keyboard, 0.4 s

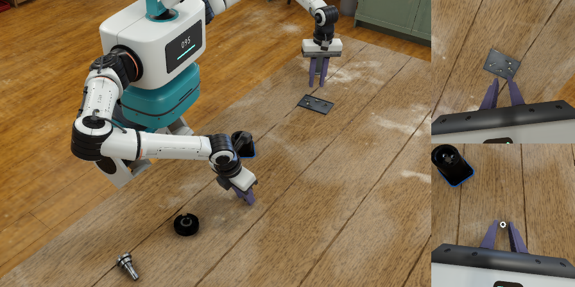R 82 965 916, 29 92 26, 68 0 -73, 30. L 360 908 1426, 1 100 1, -100 1 -2, 26. Base. Camera 982, 0 64 77, 100 0 0

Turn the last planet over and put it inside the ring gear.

R> a1 r6 k2 j3 z3
